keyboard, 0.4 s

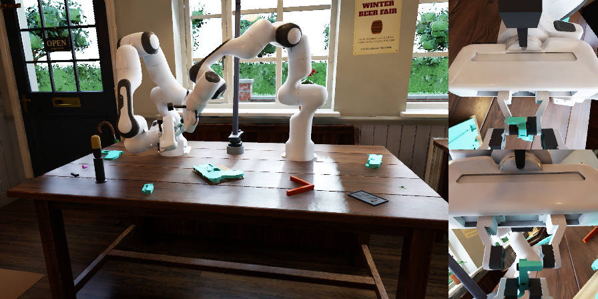R -207 268 1442, 94 -33 -6, 14 56 -82, 10. L -197 240 1427, -53 75 40, -15 -54 83, 33. Camera 474, -1 25 97, 100 2 0

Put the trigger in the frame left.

R> x10 L> w1 x33
